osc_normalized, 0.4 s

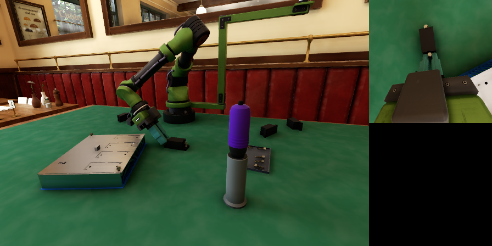R 312 88 24, -3 62 -79, 100 5 0, 11. Camera 831 410 283, -86 -40 -31, -40 91 -4

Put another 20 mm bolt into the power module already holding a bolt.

[0.000, 0.000, -0.010, 0.000, 0.000, 0.000, 0.45]
